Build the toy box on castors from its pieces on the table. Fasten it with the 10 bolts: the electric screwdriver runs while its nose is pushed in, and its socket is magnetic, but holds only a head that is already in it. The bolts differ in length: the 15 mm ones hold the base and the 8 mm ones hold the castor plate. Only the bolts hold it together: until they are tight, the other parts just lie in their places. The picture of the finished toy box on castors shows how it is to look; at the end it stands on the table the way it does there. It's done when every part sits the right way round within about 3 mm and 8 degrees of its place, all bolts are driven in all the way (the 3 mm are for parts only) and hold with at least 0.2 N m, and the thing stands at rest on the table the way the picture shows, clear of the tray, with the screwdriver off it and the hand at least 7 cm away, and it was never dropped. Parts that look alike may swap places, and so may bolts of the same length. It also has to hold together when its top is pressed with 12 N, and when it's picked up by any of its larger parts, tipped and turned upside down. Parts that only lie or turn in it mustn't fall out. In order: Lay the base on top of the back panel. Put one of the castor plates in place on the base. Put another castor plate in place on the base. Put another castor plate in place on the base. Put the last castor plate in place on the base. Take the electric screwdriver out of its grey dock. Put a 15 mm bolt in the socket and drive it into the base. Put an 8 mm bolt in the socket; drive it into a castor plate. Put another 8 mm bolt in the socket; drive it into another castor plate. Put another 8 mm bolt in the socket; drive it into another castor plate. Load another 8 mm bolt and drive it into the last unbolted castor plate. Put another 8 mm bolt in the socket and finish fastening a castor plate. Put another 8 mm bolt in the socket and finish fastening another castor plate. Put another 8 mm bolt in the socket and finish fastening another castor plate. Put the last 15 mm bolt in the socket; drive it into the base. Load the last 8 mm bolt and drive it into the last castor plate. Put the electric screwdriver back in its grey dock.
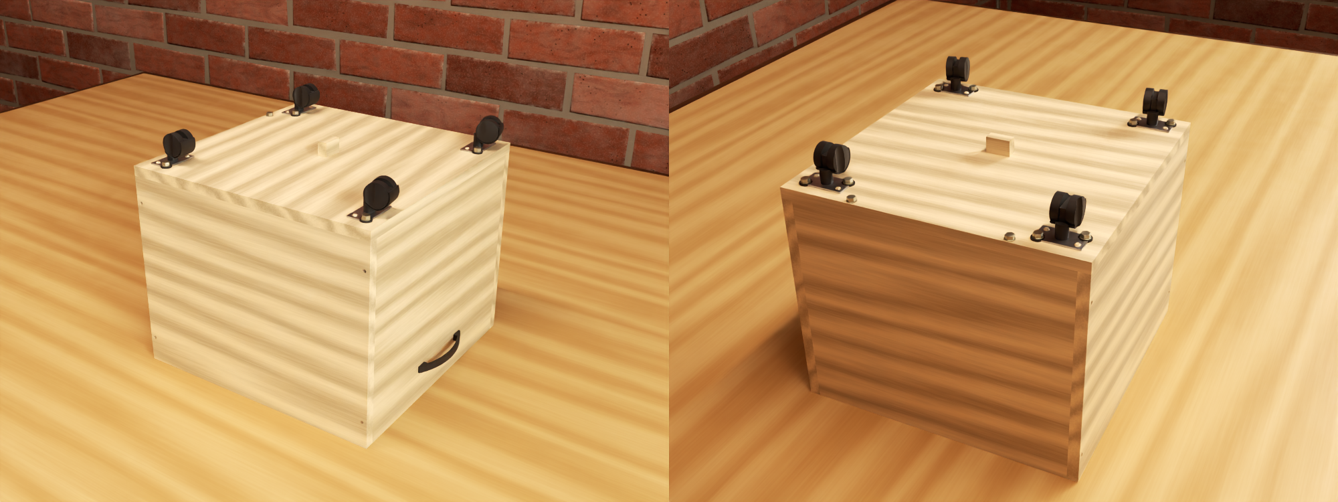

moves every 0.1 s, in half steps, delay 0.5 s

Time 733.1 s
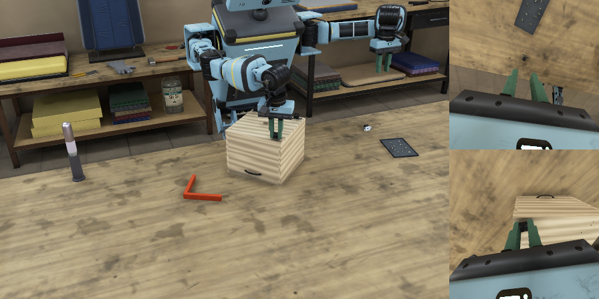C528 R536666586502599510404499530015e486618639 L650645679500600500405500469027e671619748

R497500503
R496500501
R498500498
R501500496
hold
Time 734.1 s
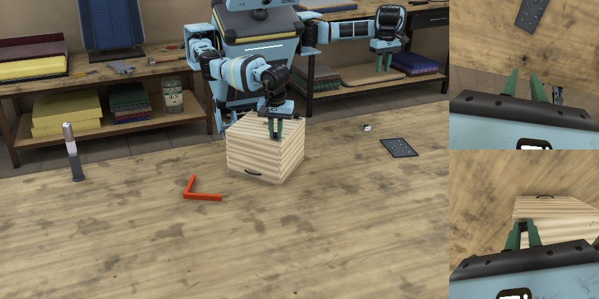C528 R536666586502599510405499530015e486618639 L651645679500600500405500469027e671619748

Re508540500
hold
R498502498
R501496496
R503498497
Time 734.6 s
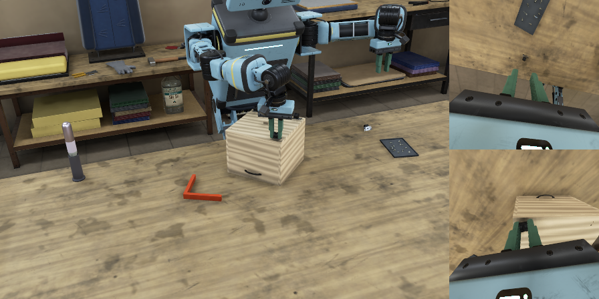C528 R536666586502599510404499530015e486618639 L651645679500600500405500469027e671619748

hold
R500502498
R500504498
hold
hold
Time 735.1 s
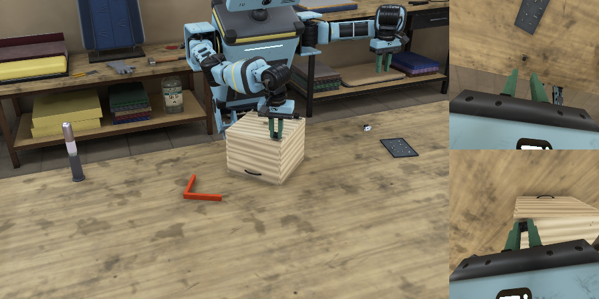C528 R537665586502599510404499530015e488623640 L650645679500600500405500469027e671619748

hold
hold
hold
hold
R498500502
R497498507
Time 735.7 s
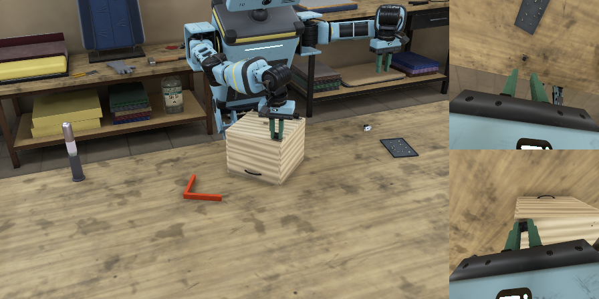C528 R537666585502599510404499530015e488623640 L651645679500600500405500469027e671619748

R496496509
R497500505
hold
R500504500
hold
R500502500
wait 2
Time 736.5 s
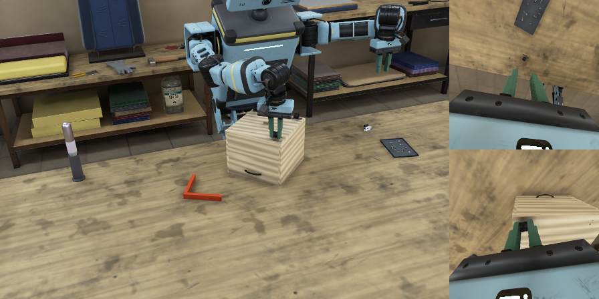C528 R536666587502599510404499530015e486624639 L650645679500600500405500469027e671619748

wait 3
R503500497
R505496497
hold
R502500500
hold
R500502500
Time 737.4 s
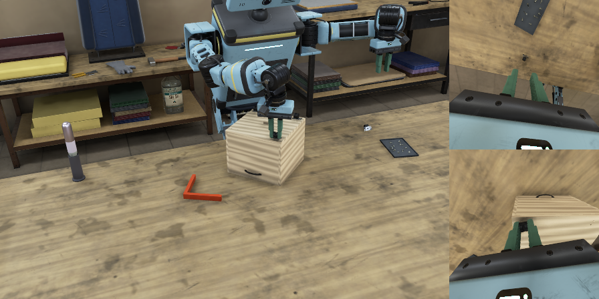C528 R536666587502599510405499530015e486624639 L650645679500600500405500469027e671619748

hold
hold
hold
hold
hold
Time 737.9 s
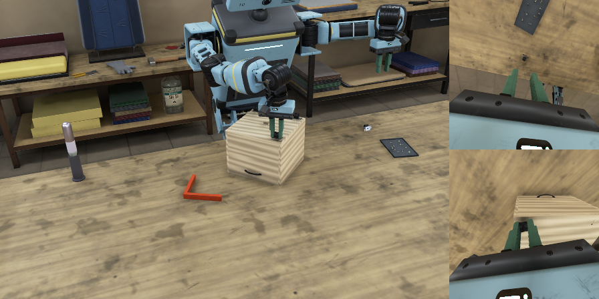C528 R537666586502599510405499530015e487623640 L651645679500600500405500469027e671619748

hold
R498500500
R493498497
R493498497
hold
hold
R498502500
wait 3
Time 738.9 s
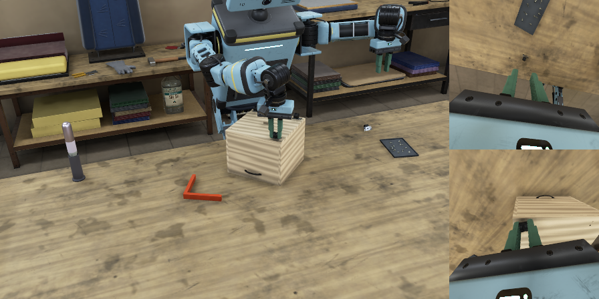C528 R536666586502599510404499530015e486623639 L650645679500600500405500469027e671619748

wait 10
R500494500
R498480500
R494472501
R489478504502500500500
R485486505
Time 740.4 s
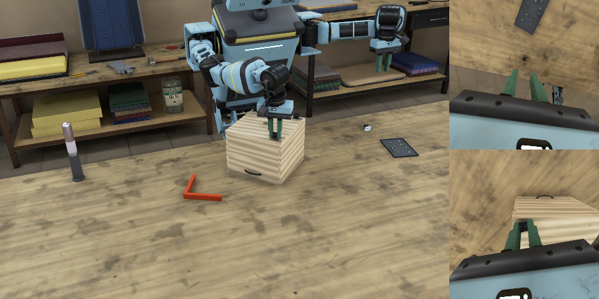C528 R536666586502599510405499530015e486623639 L651645679500600500405500469027e671619748

R485494505502498498500
R489498506
R493500506
R497502503
R496502501
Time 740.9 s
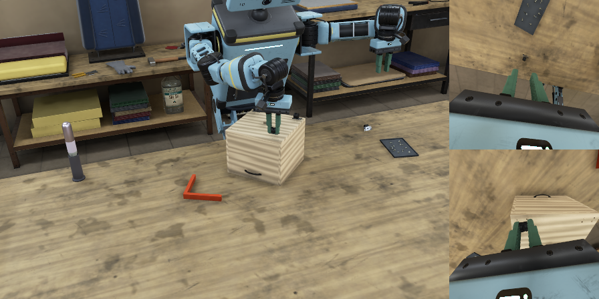C528 R534661587502599511404499530015e484622639 L651645679500600500405500469027e671619748

hold
hold
hold
hold
hold
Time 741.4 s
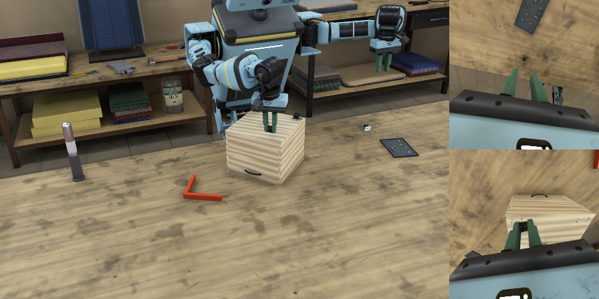C528 R532661588503599511404500529015e480623638 L651645679500600500405500469027e671619748

hold
R498500500
hold
hold
hold
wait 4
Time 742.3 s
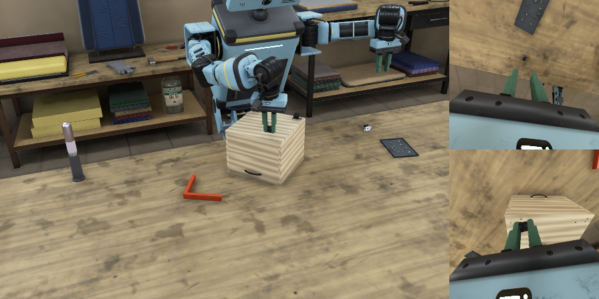C528 R531661588503599511404500529015e479623638 L651645679500600500405500469027e671619748

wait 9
R509504496
R521508493
R525512493
R521518493
R512516498
R504512499
R500506500
R500506500
hold
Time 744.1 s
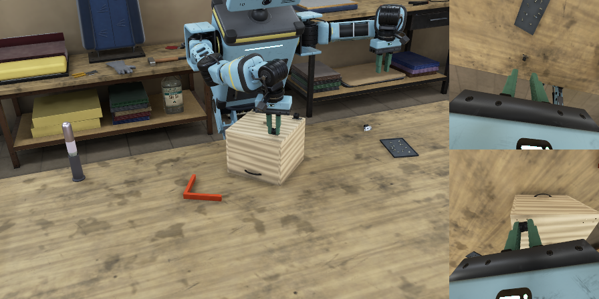C528 R536663586503599511404499529015e486622639 L651645679500600500405500469027e671619748

R502504500
R502504502
hold
hold
hold
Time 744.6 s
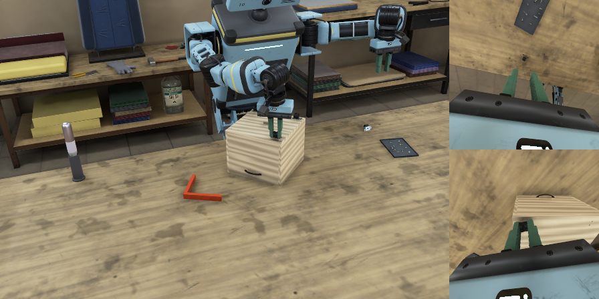C528 R536666586503599511404500529015e487624639 L651645679500600500405500469027e671619748

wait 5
R500500498
hold
R502500500
R503500503
hold
R498500502
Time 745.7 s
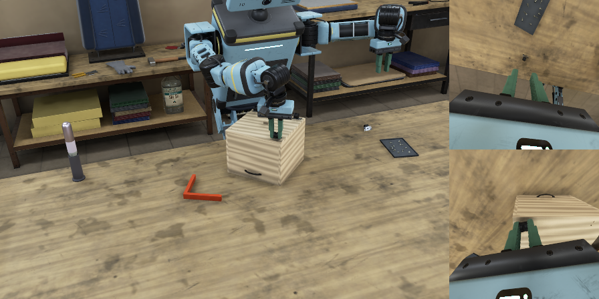C528 R536666586503599511404500529015e487624639 L651645679500600500405500469027e671619748

R496500501
R496500499
R497500497
hold
R502500500
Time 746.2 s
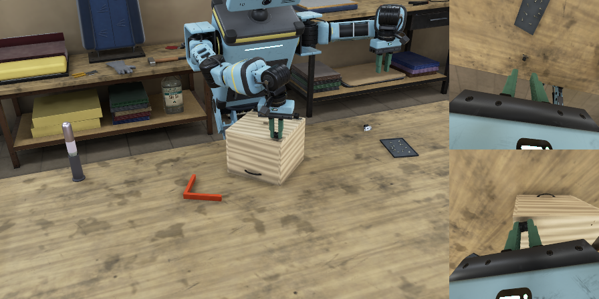C528 R537666587503599511404500529015e486624639 L651645679500600500405500469027e671619748

hold
hold
hold
hold
hold
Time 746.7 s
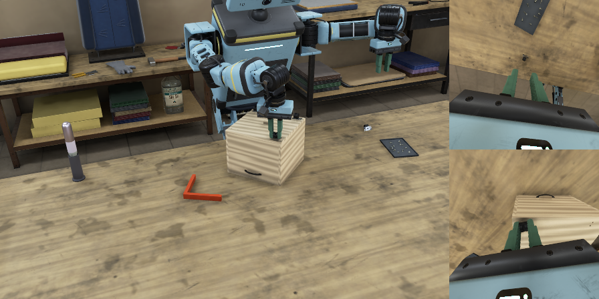C528 R536666586503599511404500529015e486624639 L651645679500600500405500469027e671619748

Re513528503
R502500500
R502502500
R501496496
hold
R502502500
hold
R500502500
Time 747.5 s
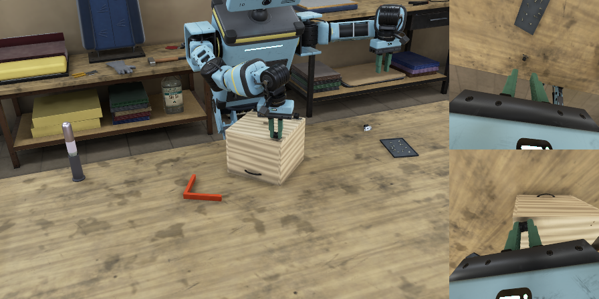C528 R537666586503599511404500529015e488627640 L651645679500600500405500469027e671619748

hold
hold
hold
hold
hold
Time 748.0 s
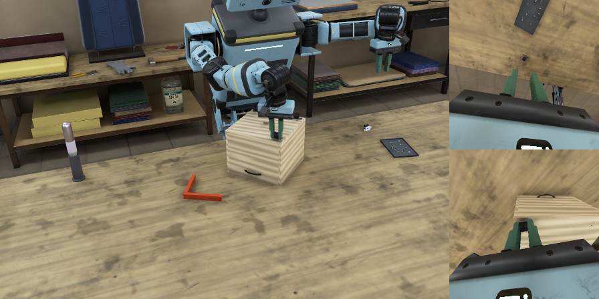C528 R537666586503599511404500529015e489627640 L651645679500600500405500469027e671619748

hold
R498500502
R497496505
R497496505
R499500504
R498504502
R500504500
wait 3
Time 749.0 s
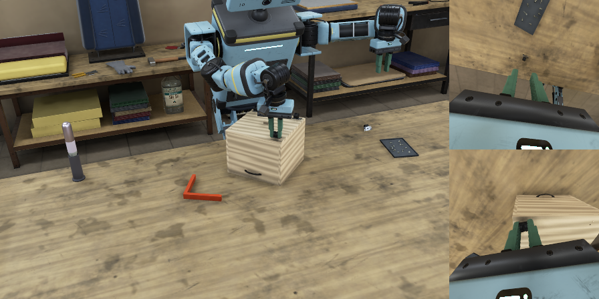C528 R536665587503599511404500529015e487628640 L650645679500600500405500469027e671619748

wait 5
R502500500
R502500502
hold
R499500504
hold
R496500501
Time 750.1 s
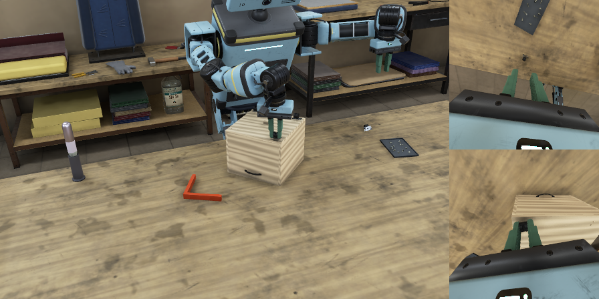C528 R536666587503599511404500529015e488628640 L651645679500600500405500469027e671619748

hold
R500500498
hold
hold
R502500500
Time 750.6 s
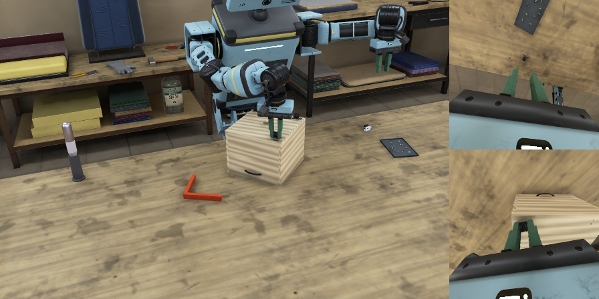C528 R536666588503599511404500529015e487629639 L650645679500600500405500469027e671619748

hold
hold
hold
hold
Re515524505
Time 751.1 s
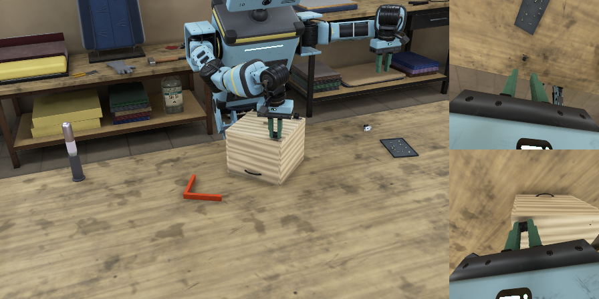C528 R536666587503599511404500529015e487628640 L651645679500600500405500469027e671619748

R500500500500500500514
R500504502502500500508
hold
hold
hold
hold
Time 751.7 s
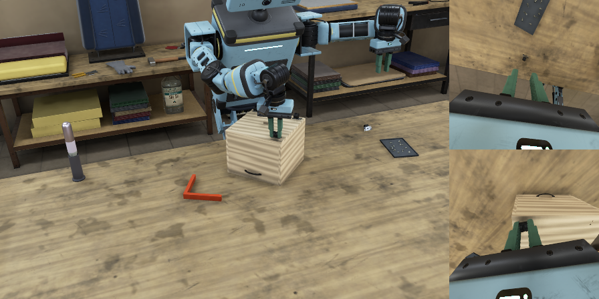C528 R536666587503599512404500529023e489631640 L651645679500600500405500469027e671619747

hold
hold
hold
hold
hold
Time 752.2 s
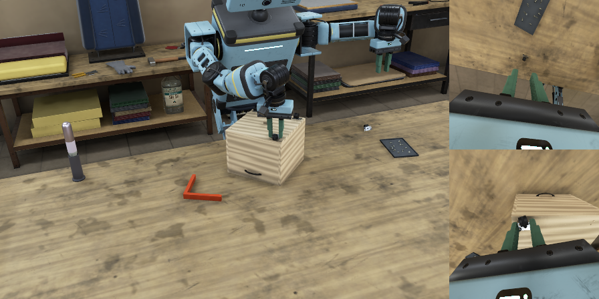C528 R536666587504599512404500529023e489631640 L651645679500600500405500469027e671619747

hold
hold
hold
hold
hold
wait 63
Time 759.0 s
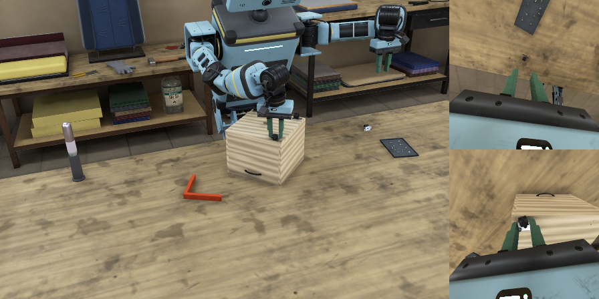C528 R536666587503599512404500529023e489631640 L651645679500600500405500469027e671619747

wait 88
R500496498
R500480498
R502466498498498500506
R499460496498486498500
R497468497497474495500
R499480496485462487500
R503494493475454481500
R502500491469446478500
R506498491462442477500
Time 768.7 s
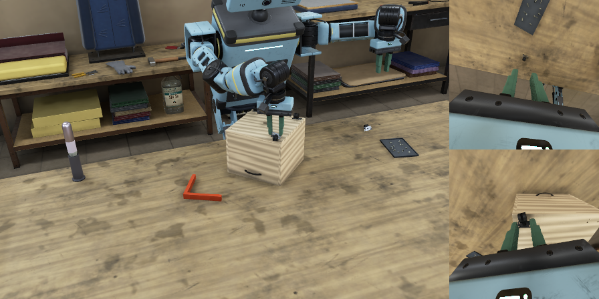C528 R536661587503599511404500527029e490627640 L651645679500600500405500469027e671619747

R505498493459440480500
R505498493460440484500
R503500495466440493500
R502500498474438503500
R500502500480438510500e487488499
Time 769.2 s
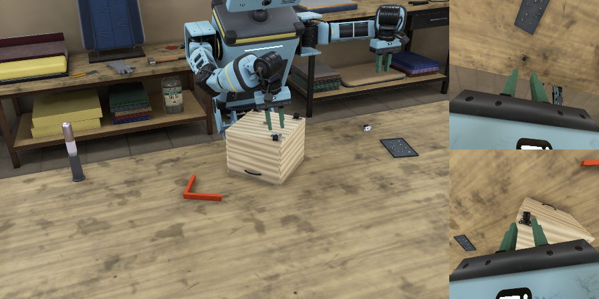C528 R537657585517598495403516484029e477636639 L650645679500600500405500469027e671619747

R500502500482438512500
R498502498482438512500
R498504500483438514500
R498502500485438515500
R497502503490434519500
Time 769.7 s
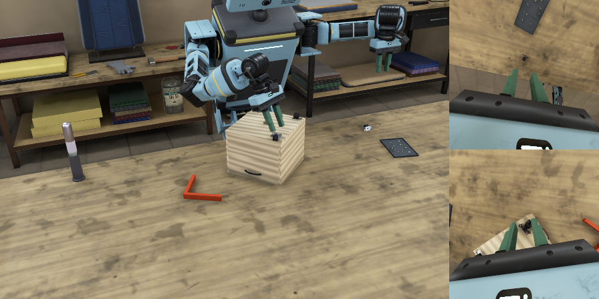C528 R537657584532593479430508429029e467641639 L650645679500600500405500469027e671619748

R495502503494434520500
R495504505498434521500
R495504505498434519500
R495504503499432516500
R495502503501432516500
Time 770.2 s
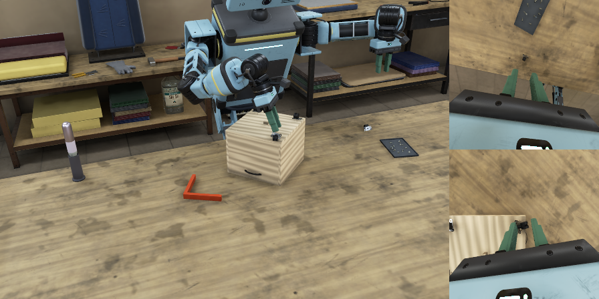C528 R537658584530594484482489402029e467637638 L650645679500600500405500469027e671619748

R495500505501432514500
R497502503498432509500
R498504500494432501500
R498504500489436496500
R500504500489438494500
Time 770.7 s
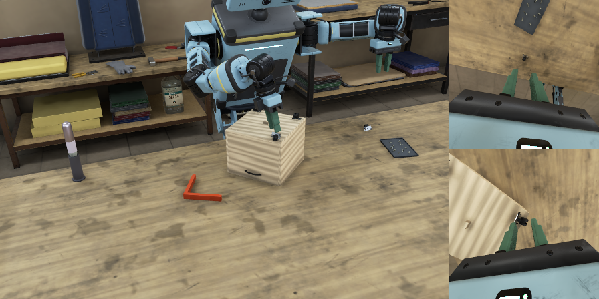C528 R535659585519598499545490411029e475630638 L650645679500600500405500469027e671619748

R500512498491448496500
R502522500493468497500
R502526502496484499500e489510498
R502524502
R502516502
